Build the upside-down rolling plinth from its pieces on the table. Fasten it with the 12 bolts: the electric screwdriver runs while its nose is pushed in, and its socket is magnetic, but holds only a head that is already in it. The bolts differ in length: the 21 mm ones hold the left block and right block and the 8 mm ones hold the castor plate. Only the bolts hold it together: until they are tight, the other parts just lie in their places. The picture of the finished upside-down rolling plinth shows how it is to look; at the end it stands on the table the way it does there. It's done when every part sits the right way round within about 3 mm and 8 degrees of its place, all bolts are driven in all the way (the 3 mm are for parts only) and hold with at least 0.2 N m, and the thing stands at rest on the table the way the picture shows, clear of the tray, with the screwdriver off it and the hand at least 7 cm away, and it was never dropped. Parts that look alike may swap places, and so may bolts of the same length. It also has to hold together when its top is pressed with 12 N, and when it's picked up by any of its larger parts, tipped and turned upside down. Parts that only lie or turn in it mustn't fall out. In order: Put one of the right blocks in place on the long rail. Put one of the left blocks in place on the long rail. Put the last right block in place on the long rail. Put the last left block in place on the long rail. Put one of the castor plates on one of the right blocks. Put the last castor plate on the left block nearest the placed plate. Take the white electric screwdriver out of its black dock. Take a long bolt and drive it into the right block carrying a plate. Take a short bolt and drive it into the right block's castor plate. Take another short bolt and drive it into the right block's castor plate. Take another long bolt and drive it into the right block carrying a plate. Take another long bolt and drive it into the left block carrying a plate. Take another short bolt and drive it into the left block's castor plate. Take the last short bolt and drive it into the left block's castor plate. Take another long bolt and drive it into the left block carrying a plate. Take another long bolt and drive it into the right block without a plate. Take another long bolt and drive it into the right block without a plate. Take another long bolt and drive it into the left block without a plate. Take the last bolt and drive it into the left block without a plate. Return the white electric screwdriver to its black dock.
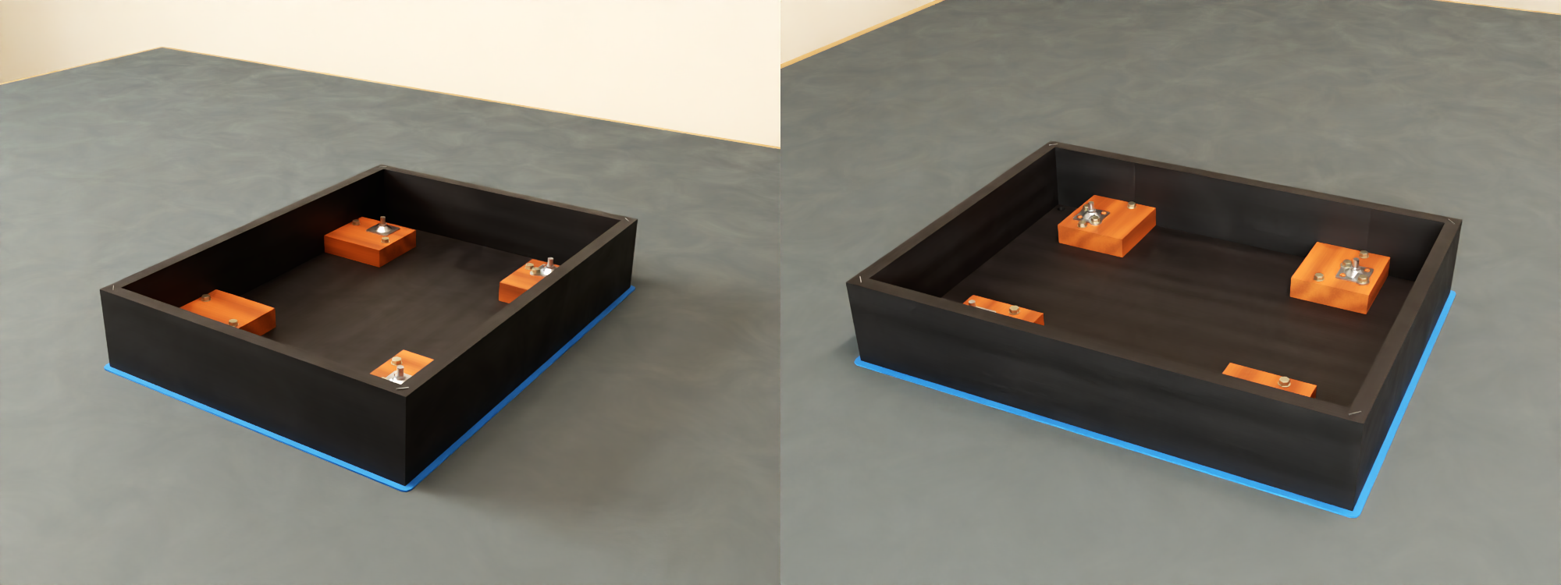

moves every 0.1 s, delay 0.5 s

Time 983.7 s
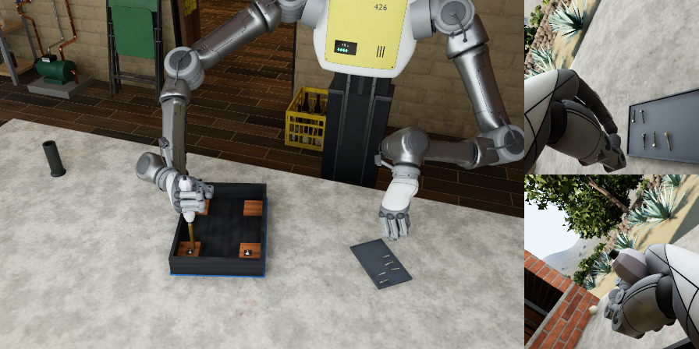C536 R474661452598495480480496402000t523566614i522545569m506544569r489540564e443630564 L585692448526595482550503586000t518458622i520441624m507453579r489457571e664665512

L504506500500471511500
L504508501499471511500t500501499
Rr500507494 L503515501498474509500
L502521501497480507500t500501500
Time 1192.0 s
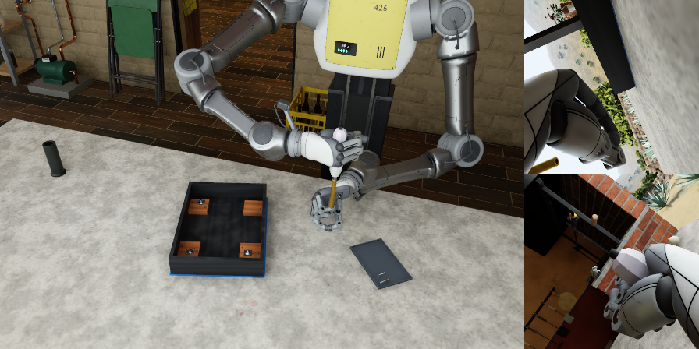C536 R559630466595495531531497405000t523566614i522544569m506544569r489540564e454625544 L544695459495525403600505496000t519454622i520443623m507452571r489455563e652682535

Lt500496498
Lt500496498
Rr500507494 Lt500496498
Ri501507494m501504496 Lt500496498
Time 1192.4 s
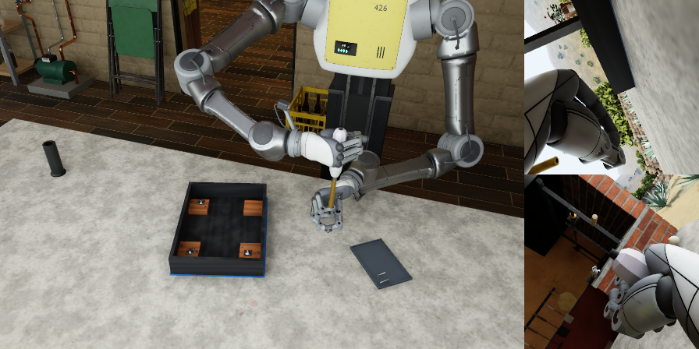C536 R559630466595495531531497405000t523566614i522545569m505544569r489540564e454625544 L544695459495525403600504496000t519454622i520443623m507452571r489455563e652682535

Lt500496498
Lt500496498
Lt500496498
Ri501506494 Lt500496498
Lt500496498
Lt500496498
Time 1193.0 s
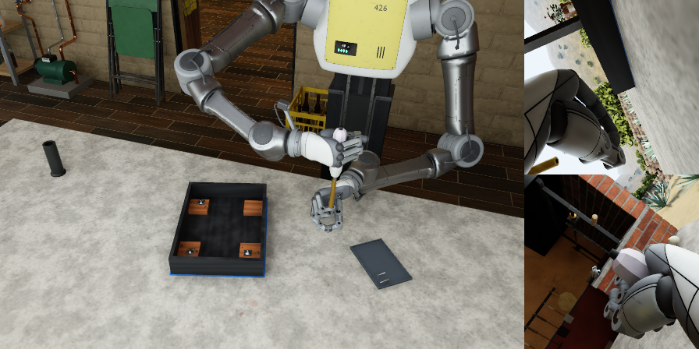C536 R559630466595495531531497405000t523566614i522545569m506544569r489540564e454625544 L544695459495525403600504496000t519454622i520443623m507452571r489455563e652682535

Lt500496498
Lt500496498
Rm499504496 Lt500496498
Lt500496498
Lt500496498
Lt500496498
Lt500496498
Lt500496498
Lt500496498
Lt500496498
Lt500496498
Rm501504496 Lt500496498
Lt500496498
Lt500496498
Ri501506493 Lt500496498
Lt500497498
Lt500497498
Lt500496498
Rm499504497 Lt500496499
Lt500496499
Lt500496498
Lt500497498i501503498
Lt500497498
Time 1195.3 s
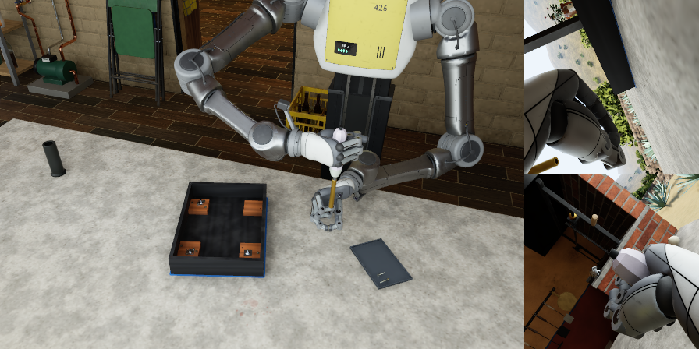C536 R559630466595495531531497405000t523566614i522544569m506544569r489540564e454625544 L544695459495525403600504496000t519455622i520444623m507452571r489455563e652682535

Lt500496498
Lt500496499
Lt500496499
Lt500496499
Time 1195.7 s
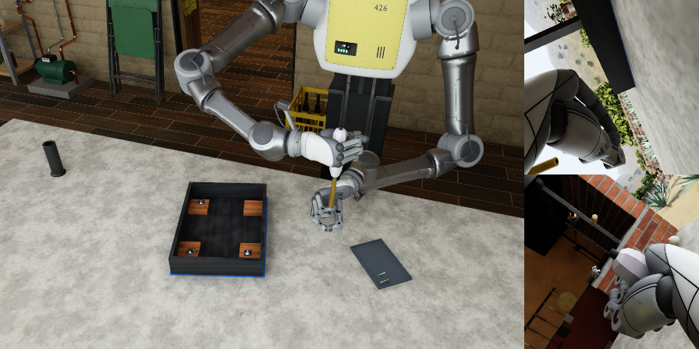C536 R559630466595495531531497405000t523566614i522544569m506544569r489540564e454625544 L544695459495525403600504496000t519455622i520443623m507452571r489455563e652682535

Ri500507494 Lt500497498
Rm501503496r499507494 Lt500497498
Lt500497498
Lt500497499
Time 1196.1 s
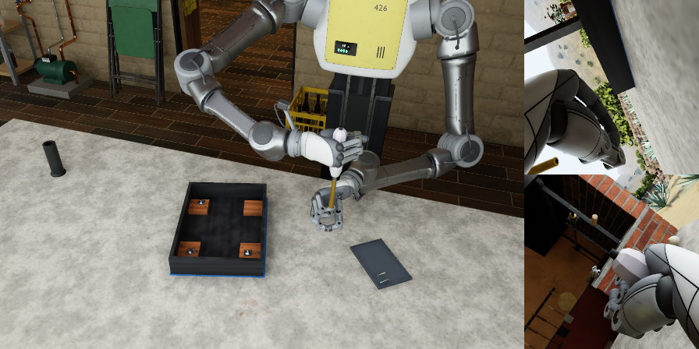C536 R559630466595495531531497405000t523566614i522544569m506544569r489540564e454625544 L544695459495525403600504496000t519454622i520443623m507452571r489455563e652682535

Lt500497499
Lt500497499
Lt500497499
Lt500497499
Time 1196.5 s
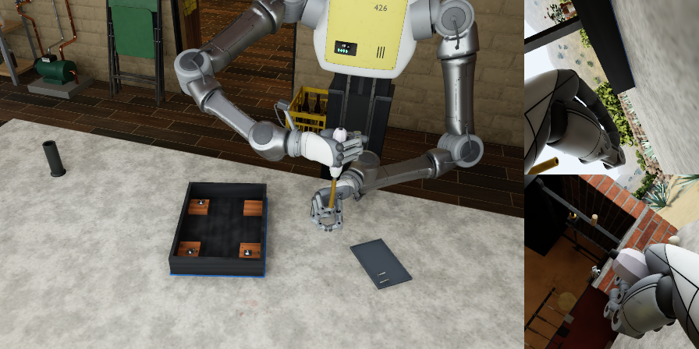C536 R559630466595495531531497405000t523566614i522545569m506544569r489540564e454625544 L544695459495525403600504496000t519455622i520443623m507452571r489455563e652682535

Rm500504496 Lt500497499
Lt500497499
Lt500497499
Lt500497499
Rm499504496 Lt500497499
Ri501506493r500507493 Lt500497499
Lt500497499
Lt500497499
hold
